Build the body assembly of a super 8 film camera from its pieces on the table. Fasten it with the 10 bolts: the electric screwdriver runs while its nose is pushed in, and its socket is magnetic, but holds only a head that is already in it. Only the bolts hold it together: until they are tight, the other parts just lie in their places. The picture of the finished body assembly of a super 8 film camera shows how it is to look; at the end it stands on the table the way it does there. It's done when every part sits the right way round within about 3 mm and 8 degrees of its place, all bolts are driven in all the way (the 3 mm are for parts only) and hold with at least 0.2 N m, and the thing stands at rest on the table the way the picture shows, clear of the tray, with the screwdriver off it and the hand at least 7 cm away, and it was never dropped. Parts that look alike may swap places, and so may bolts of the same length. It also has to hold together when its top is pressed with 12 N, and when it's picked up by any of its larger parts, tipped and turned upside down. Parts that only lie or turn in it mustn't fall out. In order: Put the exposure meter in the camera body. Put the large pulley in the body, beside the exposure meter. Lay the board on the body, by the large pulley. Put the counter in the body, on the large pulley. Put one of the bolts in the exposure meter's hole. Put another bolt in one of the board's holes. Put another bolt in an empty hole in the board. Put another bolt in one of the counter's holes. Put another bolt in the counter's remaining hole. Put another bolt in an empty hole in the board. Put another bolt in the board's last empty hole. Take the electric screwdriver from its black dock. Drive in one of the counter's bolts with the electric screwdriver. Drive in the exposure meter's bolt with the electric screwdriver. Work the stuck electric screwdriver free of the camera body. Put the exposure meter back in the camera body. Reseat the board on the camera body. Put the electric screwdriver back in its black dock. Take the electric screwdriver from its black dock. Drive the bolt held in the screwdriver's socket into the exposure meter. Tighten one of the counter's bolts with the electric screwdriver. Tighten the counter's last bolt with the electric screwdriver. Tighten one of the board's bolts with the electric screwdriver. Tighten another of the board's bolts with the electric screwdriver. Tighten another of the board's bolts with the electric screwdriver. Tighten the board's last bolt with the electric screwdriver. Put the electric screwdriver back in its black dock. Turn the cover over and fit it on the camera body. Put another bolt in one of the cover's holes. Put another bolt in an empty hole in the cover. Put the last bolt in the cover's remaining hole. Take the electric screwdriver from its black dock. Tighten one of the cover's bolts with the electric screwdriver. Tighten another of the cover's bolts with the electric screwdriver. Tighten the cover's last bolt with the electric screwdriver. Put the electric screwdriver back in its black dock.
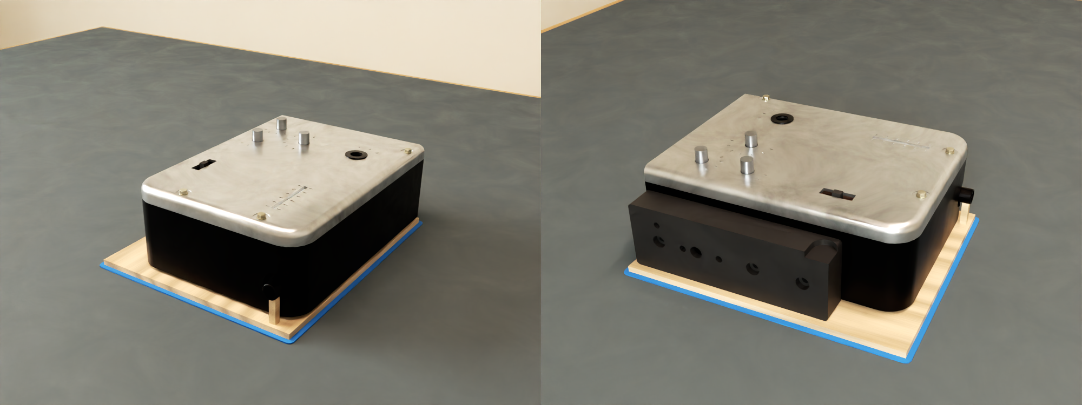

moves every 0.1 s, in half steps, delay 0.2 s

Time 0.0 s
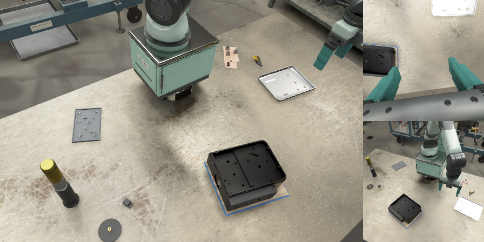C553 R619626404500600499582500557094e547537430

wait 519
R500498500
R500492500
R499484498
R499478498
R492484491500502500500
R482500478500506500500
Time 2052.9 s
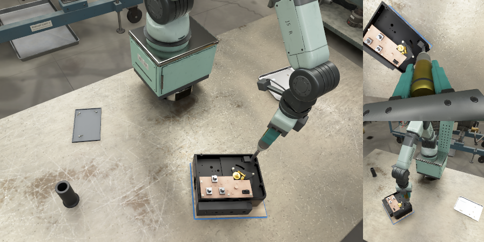C553 R573653353496600507556497582033e541545404

hold
R502502503
hold
R502500503
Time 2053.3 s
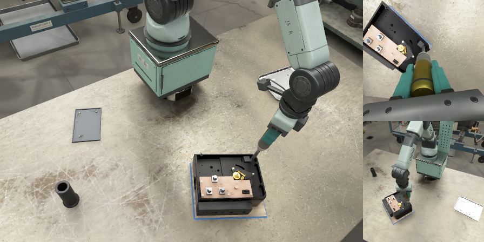C553 R573653353496600507556497583032e541545404

hold
hold
hold
hold
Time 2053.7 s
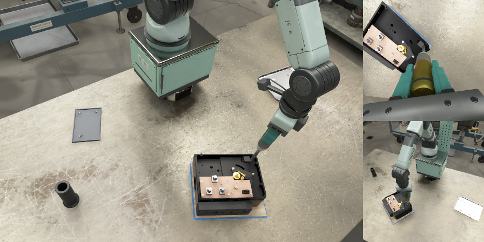C553 R573653354496600507556497583033e541545404

hold
hold
hold
hold
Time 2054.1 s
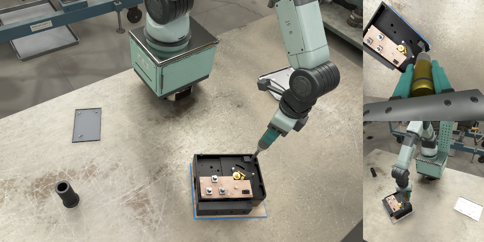C553 R573653353496600507556497583033e541545404

hold
hold
R501502502
hold
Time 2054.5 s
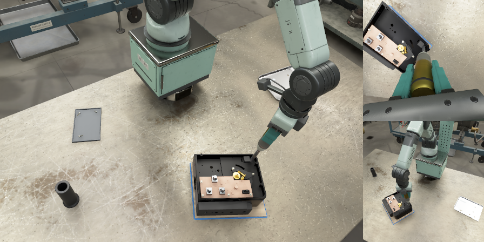C553 R573653354496600507556497583033e541545404

R501504502
R501502502
hold
hold
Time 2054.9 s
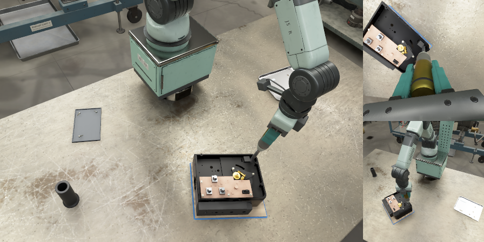C553 R573653354496600507556497582033e540545404

hold
hold
hold
hold
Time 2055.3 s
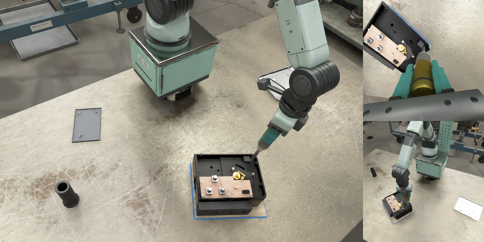C553 R573653354496600507556497583033e541545404

hold
hold
hold
hold
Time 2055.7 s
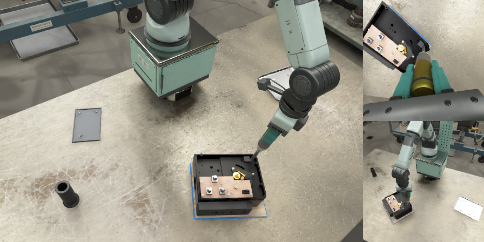C553 R573653353496600507556497583033e541545404

hold
hold
hold
hold
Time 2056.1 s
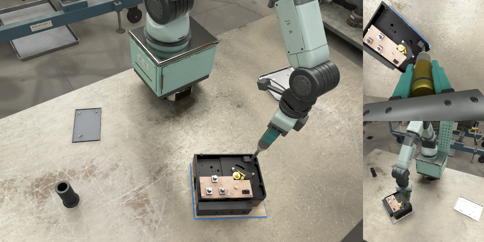C553 R573653354496600506556497583033e541545404

R501502502
R500502500503500498500
hold
R501502502
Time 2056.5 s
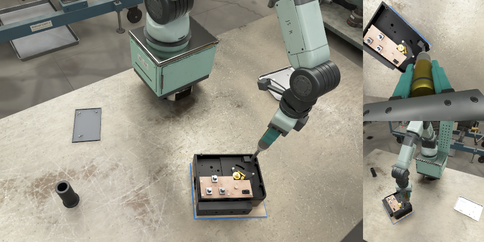C553 R573653353496600507556496583033e541545404

hold
hold
hold
hold
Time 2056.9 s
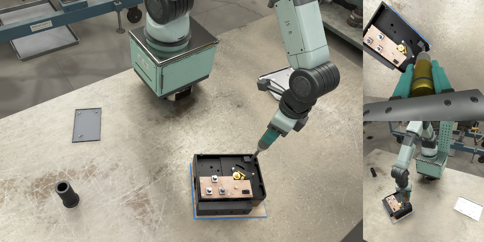C553 R573653353496600507556496583033e540545404

R501504502
R501502502
hold
hold
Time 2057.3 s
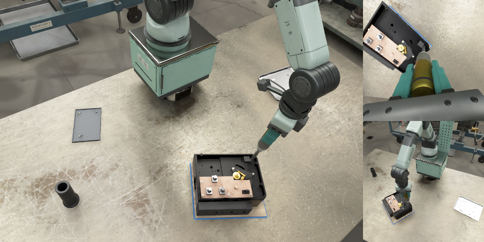C553 R573653353496600507556496582033e540545403

R502502503501500502500
R506502501502500503500
R505502497505502504500
R505502497507502503500
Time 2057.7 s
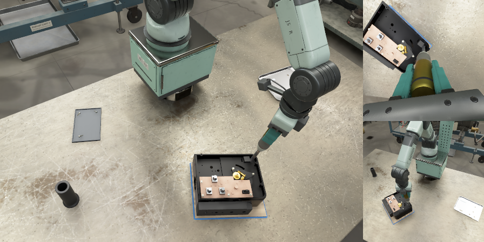C553 R573653353496600507556497583033e540545404

R503502498
R501500502
R500500507497500499500
R498500513494500499500
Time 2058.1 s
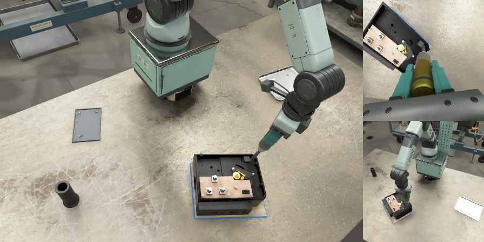C553 R574653352494599509557496582033e542546403

R497502511494500499500
R498500508496500498500
R500500507
R501502502
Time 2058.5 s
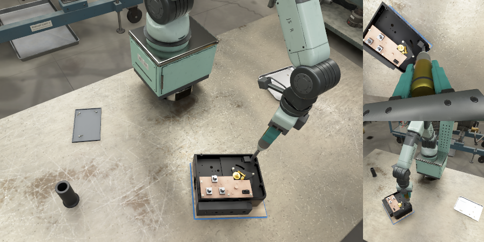C553 R573653354495600505557498582033e541544405

R504502495506500501500
R505502492508500502500
R505502492508500502500
R504502495
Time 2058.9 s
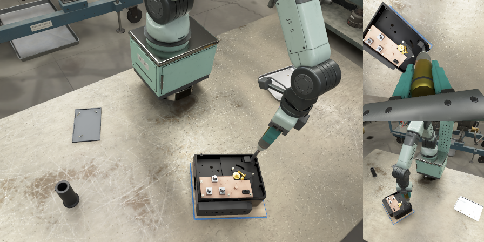C553 R573652354495600507557498582033e541545405

R503502498506500501500
R501502502502500499500
R498502508496500498500
R498500513494500499500
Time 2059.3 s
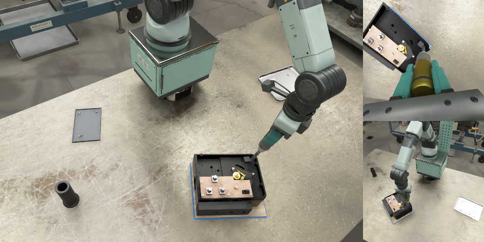C553 R574652352494599510557496582033e542547402

R498500508496500498500
R498502508496500498500
R499502506
R501502502
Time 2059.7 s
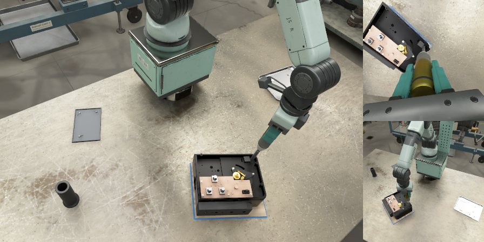C553 R573652354495600505557499582033e541544405

R502502496506500501500
R505504492508500502500
R504502491508500502500
R504504495507500503500
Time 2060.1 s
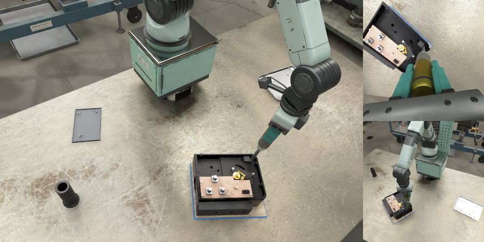C553 R573652354495600506557498582033e541544405

R503504498506500501500
R499502503502500499500
R499502510496500498500
R497502511496500498500
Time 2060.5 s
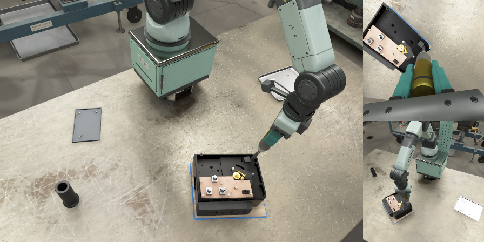C553 R574652353494599509557496582032e541546403

R497502511495500496500
R499502510496500498500
hold
R501502502502500499500
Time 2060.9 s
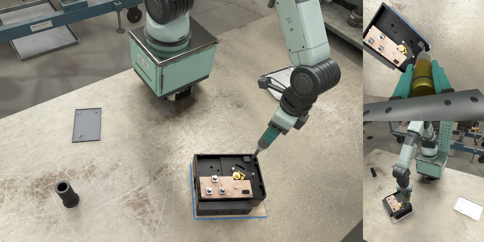C553 R573652354495600505557498582033e541544405

R502504496504500500500
R505504492508500502500
R505504492508500502500
R501504494
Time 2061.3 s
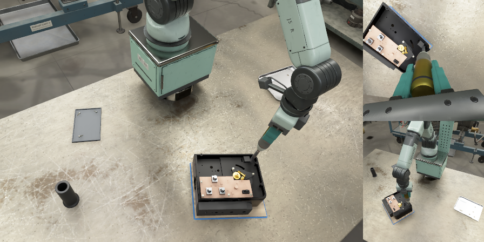C553 R573652354494600507557498582033e541544405

R502504496504500500500
R501502502502500499500
R498502508496500498500
R498502513493500497500
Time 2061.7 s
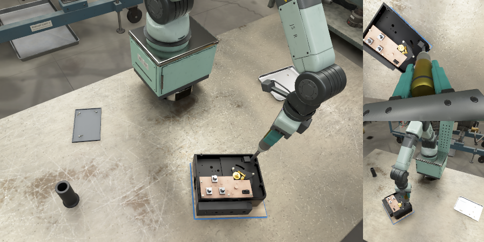C553 R574652352493599509557496582033e542547402

R497500511495500496500
R498504508496500498500
R500504507
R501504502502500499500
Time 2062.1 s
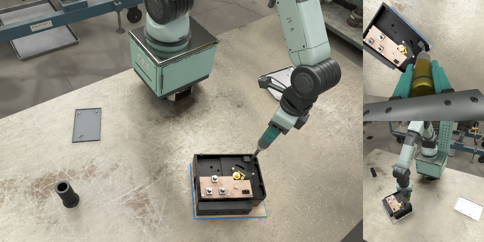C553 R573652354495600505556499583033e541544405

R502504496504500500500
R503504493507500500500
hold
hold
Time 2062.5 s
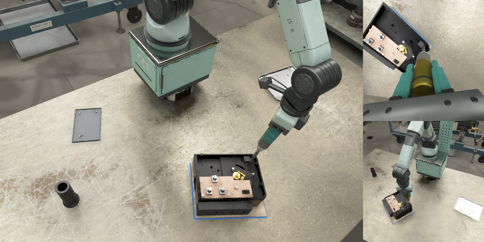C553 R573652354494600506556498583033e541545405

hold
hold
hold
hold
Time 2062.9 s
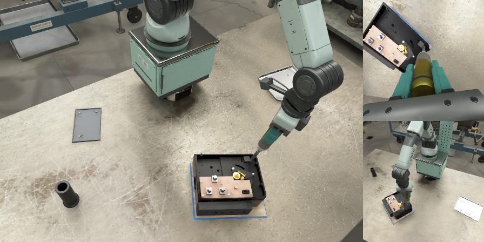C553 R574652353494600507556498582033e541545404

hold
hold
hold
hold
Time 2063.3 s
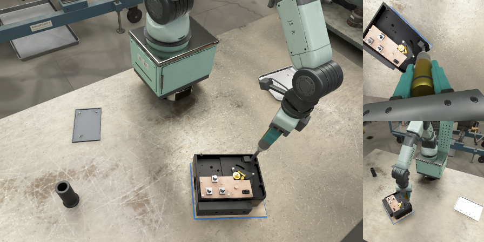C553 R573652353494600507556497583033e541545404

R502502503500500500500
R506502506498500504500
R510502501500500504500
R508502497503502505500
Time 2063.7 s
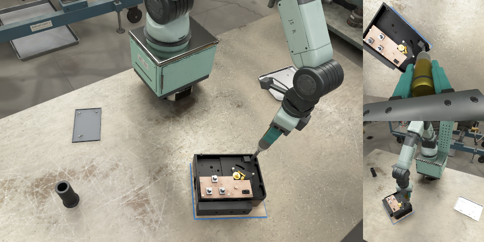C553 R574652354493600506556499583033e542545405

R505502497
hold
R500502504497498499500
R496502509493500497500
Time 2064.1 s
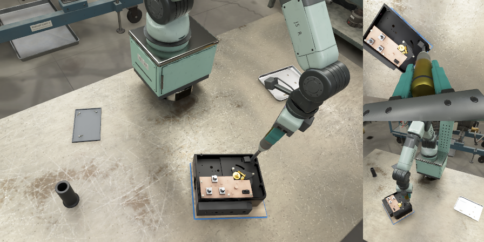C553 R575652353491599508557499582033e543547404

R495502510492500495500
R496502509492500495500
R499502506
R501502502
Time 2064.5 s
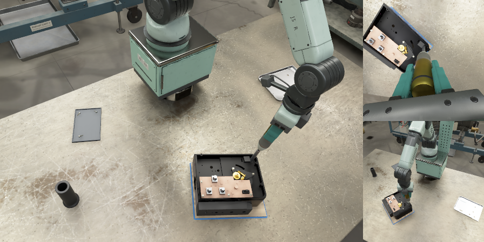C553 R574652355493600504557501582033e542544406

R503504498500500500500
R506504494504500502500
R509502492505500504500
R508504495505500504500
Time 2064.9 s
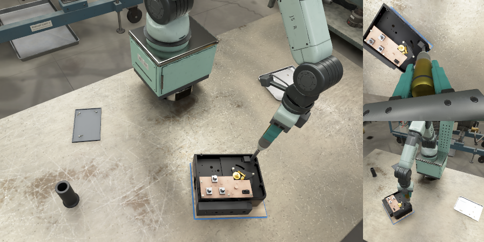C553 R574652355492600504557501582033e542544406

R505504497
hold
R499502506498500497500
R496502509492500495500
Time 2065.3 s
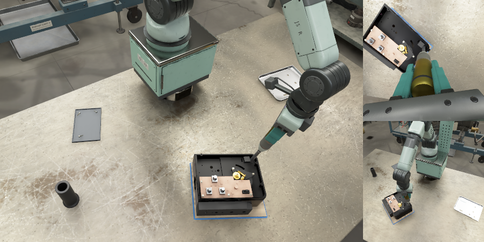C553 R575652353490599507557499582033e543547404

R496502509492500495500
R497502507495500496500
R499502506
hold
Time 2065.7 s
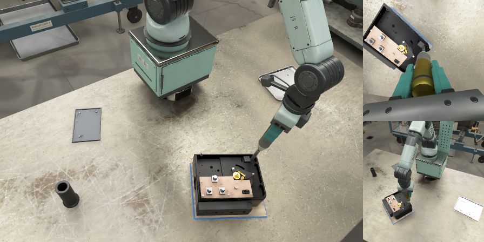C553 R574652355493600504557501582033e542544406

R503504498501500502500
R506504494504500502500
R506504491505500504500
R507504493505500504500
